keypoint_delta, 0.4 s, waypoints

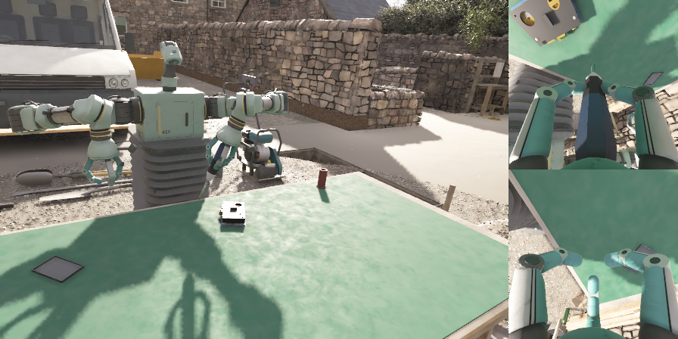R -443 457 1004, 6 100 0, -38 2 -93, 36, tips 0 -26 133, 22 13 133, -22 13 133. L -107 411 1124, -39 92 -4, 17 3 -99, 26, tips 0 22 144, 18 -10 144, -18 -11 144. Base. Camera 650, 2 35 94, 100 -7 0

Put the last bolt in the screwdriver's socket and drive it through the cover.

R502491501489502505485500497t500500500i500500500m500500500 L530492568571517529539513479t499475486i467513476m535522469 B500499500
